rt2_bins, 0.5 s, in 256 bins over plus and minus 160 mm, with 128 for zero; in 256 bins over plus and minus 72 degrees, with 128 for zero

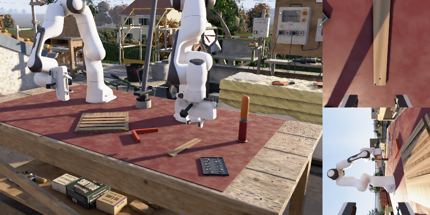R 406 -214 951, 0 100 0, -1 0 -100, 55. L 373 562 864, 1 0 -100, -7 -100 0, 50. Camera 1625 1196 1341, -80 -52 -28, -55 84 1

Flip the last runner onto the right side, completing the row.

0 128 128 128 128 128 128 79 165 118 88 128 128 128 95
